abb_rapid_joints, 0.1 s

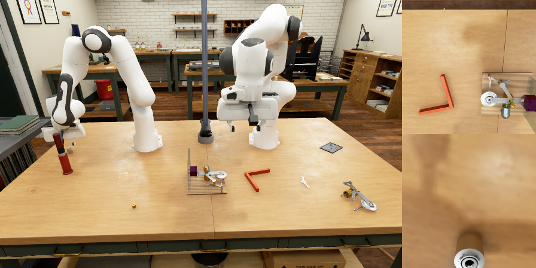R joints -61 17 -17 148 17 17 -109, 123 -793 63, 0 0 -100, 26 -97 0, 48. L joints 21 3 4 113 0 64 26, 572 116 344, 0 0 -100, 0 -100 0, 80. Camera 1300 -54 674, -90 2 -43, 2 100 -1
T_ROB_R: MoveAbsJ [-61.3,16.7,-17.2,147.8,16.9,16.9,-109.2], vmax, fine, tool0;
T_ROB_R: g_MoveTo 47.6;
T_ROB_L: MoveAbsJ [21.3,2.9,4.3,113.1,-0.2,64.0,25.7], vmax, fine, tool0;
T_ROB_L: g_MoveTo 80.0;

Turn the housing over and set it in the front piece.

T_ROB_R: MoveAbsJ [-63.1,19.3,-15.0,147.1,19.2,14.9,-111.0], vmax, fine, tool0;
